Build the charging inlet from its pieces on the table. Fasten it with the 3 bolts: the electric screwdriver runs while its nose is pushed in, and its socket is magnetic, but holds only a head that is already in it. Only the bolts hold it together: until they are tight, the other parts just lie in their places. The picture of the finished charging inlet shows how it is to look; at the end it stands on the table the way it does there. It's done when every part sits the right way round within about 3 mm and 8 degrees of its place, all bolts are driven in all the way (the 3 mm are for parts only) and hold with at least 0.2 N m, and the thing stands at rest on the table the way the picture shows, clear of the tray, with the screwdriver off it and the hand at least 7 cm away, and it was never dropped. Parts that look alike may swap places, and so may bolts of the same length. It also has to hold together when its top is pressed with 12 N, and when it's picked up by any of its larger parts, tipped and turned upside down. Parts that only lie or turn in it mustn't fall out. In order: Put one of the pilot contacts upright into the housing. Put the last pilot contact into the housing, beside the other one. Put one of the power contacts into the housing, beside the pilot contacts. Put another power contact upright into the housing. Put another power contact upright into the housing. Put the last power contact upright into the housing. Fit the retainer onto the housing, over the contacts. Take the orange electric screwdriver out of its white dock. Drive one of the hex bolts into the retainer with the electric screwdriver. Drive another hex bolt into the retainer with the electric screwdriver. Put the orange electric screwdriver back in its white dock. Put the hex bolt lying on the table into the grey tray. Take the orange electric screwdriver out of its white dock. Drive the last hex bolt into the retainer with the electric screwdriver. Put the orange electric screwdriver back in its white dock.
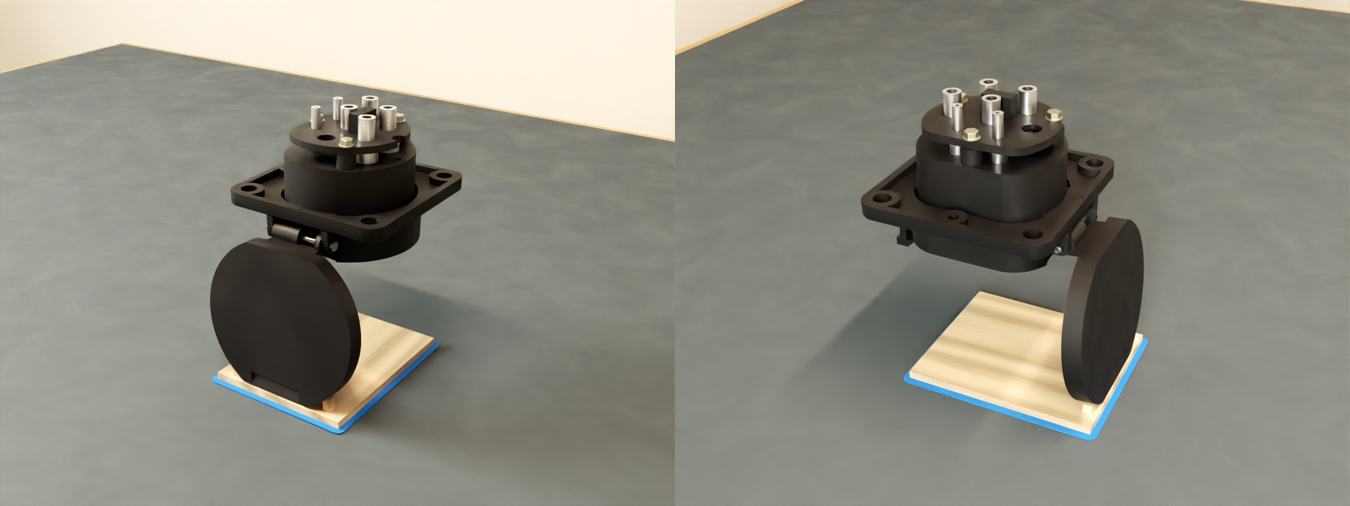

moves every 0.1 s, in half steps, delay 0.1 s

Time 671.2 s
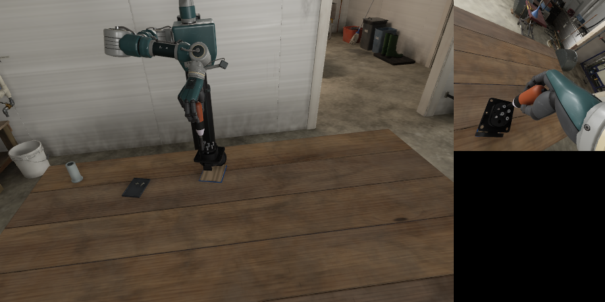C534 R465615479504600499458501409025t515524624i525565625m506564625r490543556l478542551e394555524

hold
hold
R500506504
hold
hold
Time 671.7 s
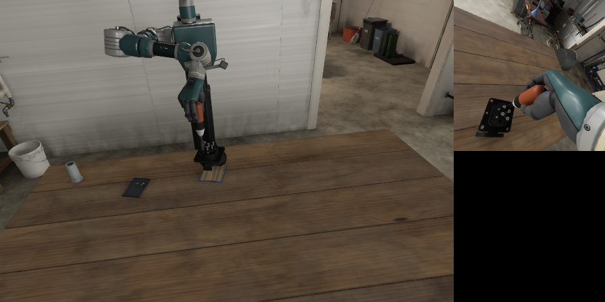C534 R465615479504600499457501410025t515524624i525565625m506564625r490543556l478542551e394555524

hold
Rt506531489
Rt510531489i496483494m500486494
R500506502t512531489
R500506502500502500500t513531489
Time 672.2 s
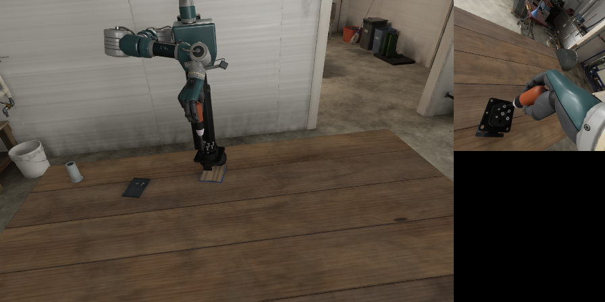C534 R465615479504600499457501410025t508525624i525564625m507565625r490543556l478542551e394555524

R502496502500500500500t514532489
Rt516532489
Ri496482493
Rt506532489m499488495
Rt500533489m499490496
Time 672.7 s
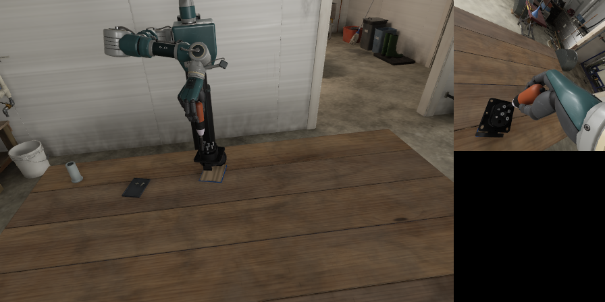C534 R465614479504600499457501410026t522524625i523566625m506562625r490543556l478542551e394555524

hold
Rt498532489m500491496
Rt498532489
Rt498532489
hold
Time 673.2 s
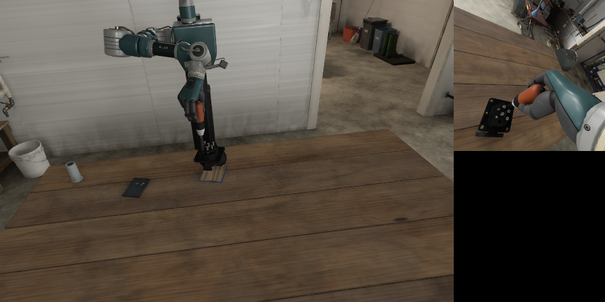C534 R465614479504600499457501410026t519524625i522566625m505563625r490543556l478542551e394554524

Rt498532489
hold
Ri499481493m501489495
hold
Ri498481493
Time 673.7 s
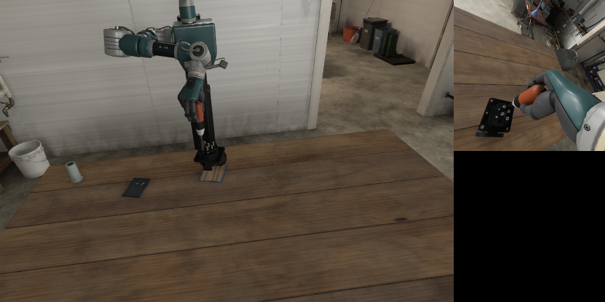C534 R465614479504600499457501410026t516524625i524566625m506564625r490543556l478542551e394554524

hold
hold
hold
hold
Rt504531489
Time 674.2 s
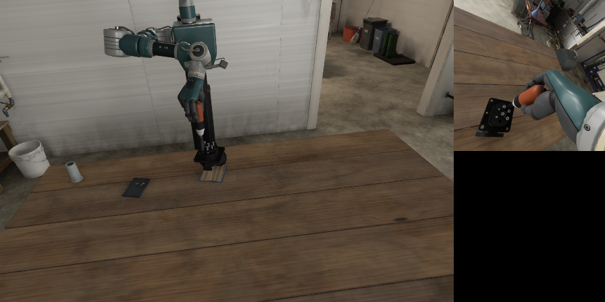C534 R465614479504600499457501410026t514524624i524566625m507564625r490543556l478542551e394554524

hold
hold
hold
hold
Rt505532489
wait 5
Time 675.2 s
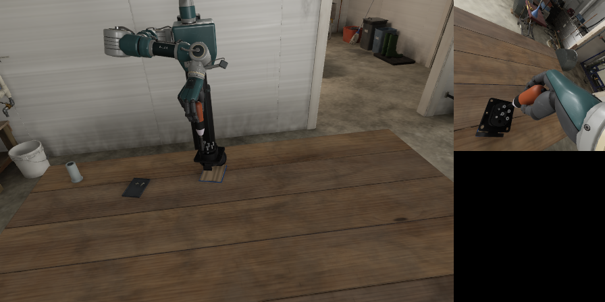C534 R465614479504600499457501410026t514524624i524566625m507564625r490543556l478542551e394554524

Rt505532489
hold
Rt506532489
hold
hold
hold
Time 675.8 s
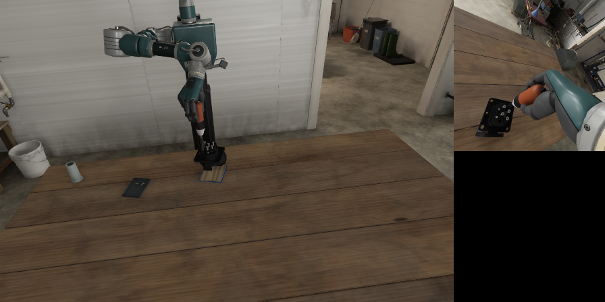C534 R465614479504600499457501410026t516524625i524566625m507564625r490543556l478542551e394554524

Rt504532489
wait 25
Rm499488496
hold
Rt503532489
Rm500488495
hold
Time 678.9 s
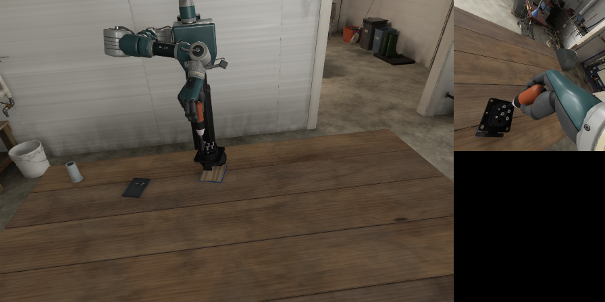C534 R465614479504600499457501410026t516524625i524566625m506564625r490543556l478542551e394554524

hold
hold
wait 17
R502502504500500502500
R499500506501500508500
R499502506501500508500t502517496i498490497m500494498
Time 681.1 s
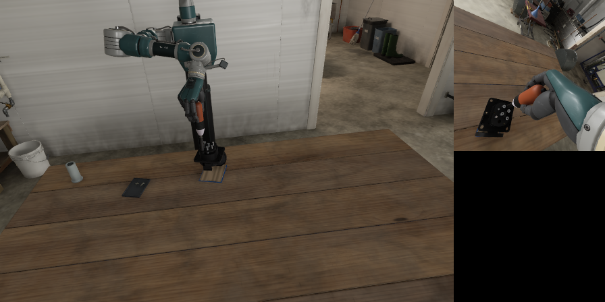C534 R465614480502600499457500410026t515524625i524566625m507564625r490543556l478542551e395554524

R502502504501500506500t500499500i500499500m500499500
Ri500501500m500501500
Rt500499500i500502500m500502500
Rt500499500i500502500m500503500
Rt500498500i500503500m500503500
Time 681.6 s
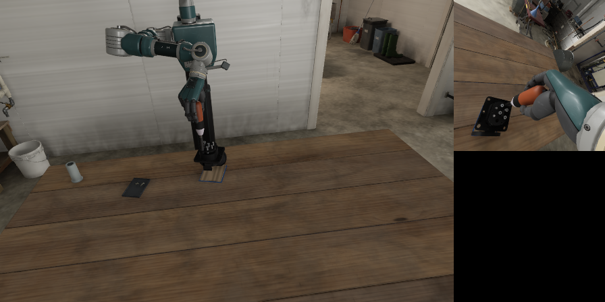C534 R465615480499600500457500410031t515521625i525568625m507566626r490543556l478542551e396554523

Rt500496500i499507500m500508500r500498504l500498503
Rt500498500i499506500m500506500r500499504l500499503
Ri499502500r500498507l501498506
Rt500501500l500499504
Rr500500503l500500503
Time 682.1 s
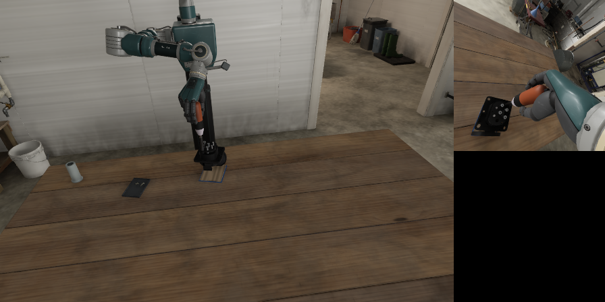C534 R465615480499600500457500410040t515519625i524573625m507573626r490541563l479540556e396554523

R504500500t500501500r500500502l500500502
R506500501r500500502
R508500501
Rr500500502l500500501
hold
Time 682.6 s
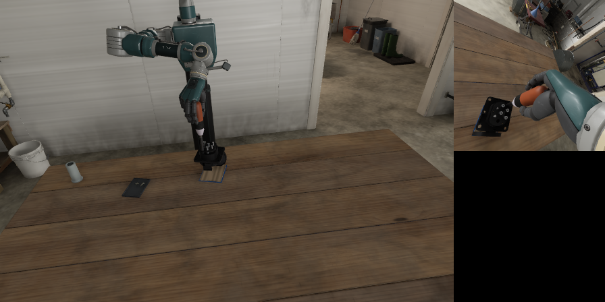C534 R466615479499600500457500410039t515520625i524573625m507573626r490541565l478540558e397554523

Rt500504500i500497500m500496500l500499501
Rt500506500i500495500m500494500
Rt500506500i500495500m500494500
Rt500506500i500495500m500494500
Rt500501499i500498500m500499499
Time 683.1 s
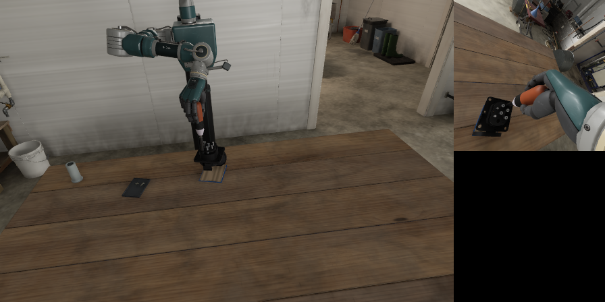C534 R466615480499600500457500410030t515523625i524568626m507568626r490541566l478539559e397554523

Rt500513497i499495499m499494498r500500499l501500499
Rt502525492i499490497m499489495r500500497l501500497
Rt503534488i498486496m499484494
Rt503532488i498485495r500500497l501500497
Rm500484493r500500497l501500497
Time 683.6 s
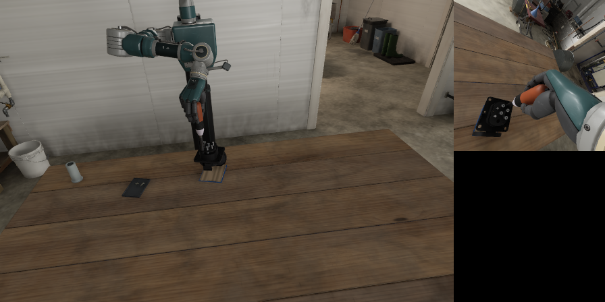C534 R466615479499600500457500410026t515526624i523567625m506567626r490541563l479539556e397554523

hold
Rr500500497l500500498
R502500502r500500497l500500498
R504502502i498485495l500501498
R504504502r500501497
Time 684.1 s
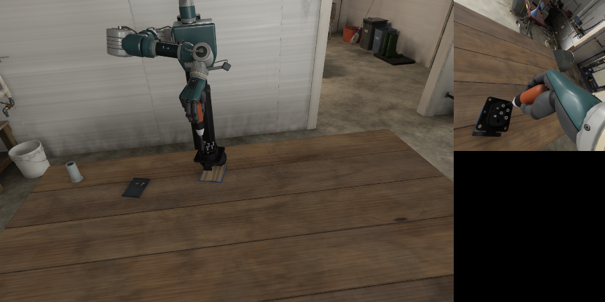C534 R466615480499600500457500410026t516526624i523567625m507567625r490540559l479539553e397554523

R502504502l500501499
Rl500501499
R502504502r499501499
R502506504500502500500l500501499
Rr500501499
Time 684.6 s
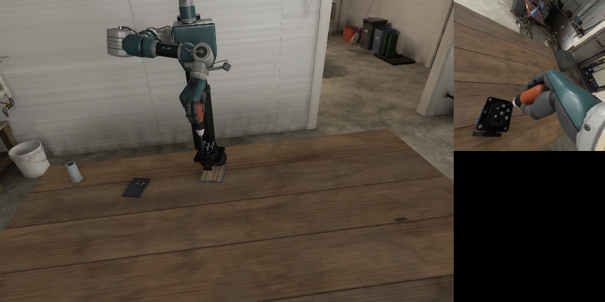C534 R466615480500600500457500410026t516526624i523567625m507567625r490542557l479541551e397555523

Rr500501499l500501500
Rm499484494
hold
hold
R502504502
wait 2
R502504502500502500500
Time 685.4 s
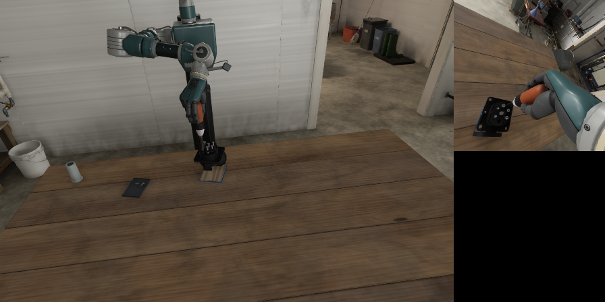C534 R466615480500600500457500410026t516526624i523567625m507567625r490543556l478542551e397555523

hold
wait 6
R502506502
R502506502500502500500
hold
hold
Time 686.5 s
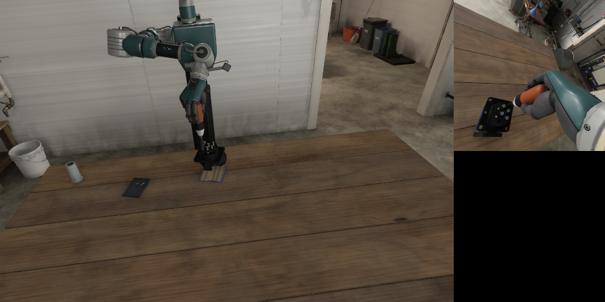C534 R466616479500600500456500410026t510526624i524566625m507568626r490543556l478542551e397555523

R500506504t512531489
Rt513531489m498482493
R502498502500500500500t517531489i498489497
hold
Ri498485495m500484493
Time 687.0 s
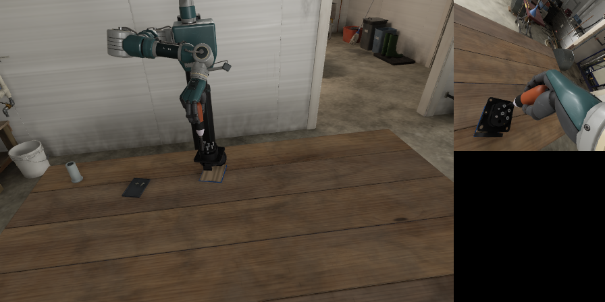C534 R466615479501600499456500410026t516526624i524567625m505566625r490543556l478542551e397555523

Rt502532488m500487494
hold
Rt499532489i497484495
hold
hold
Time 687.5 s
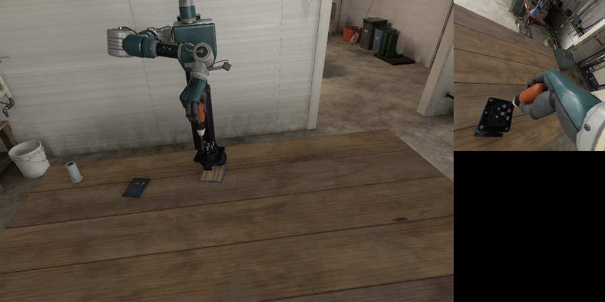C534 R466615479501600500456500410026t519526624i524568625m505565625r490543556l478542551e397555523

Rt500531489m501487495
Rt499531488
hold
hold
hold
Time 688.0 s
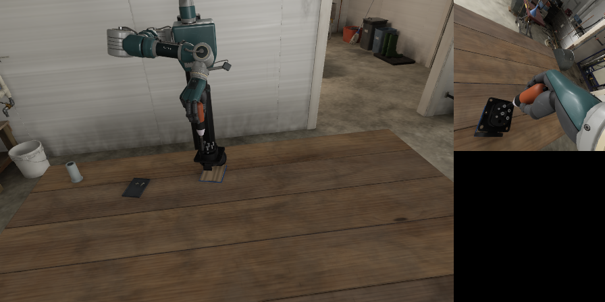C534 R466615479501600500456500410026t518526624i524568625m506566625r490543556l478542551e397555523

Rt499531488
hold
hold
Rm500486494
hold
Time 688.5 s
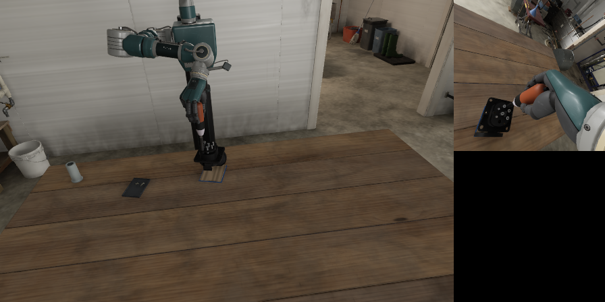C534 R466615479501600500456500410026t516526624i524567625m506566625r490543556l478542551e397555523

Rt501531489
Rm500485494
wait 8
Rt501531489
hold
hold
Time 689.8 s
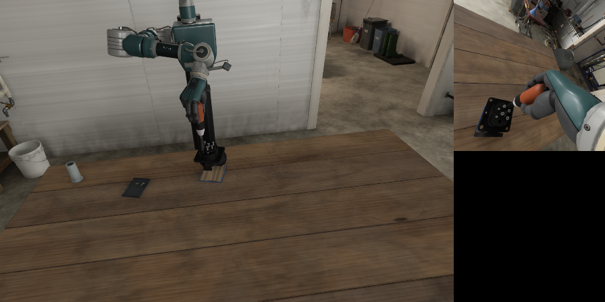C534 R466615479501600500456500410026t515526624i524567625m506567625r490543556l478542551e397555523

hold
hold
hold
hold
hold
hold
hold
hold
Ri497483495
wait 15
Rt502531489
hold
Ri498483494
hold
hold
hold
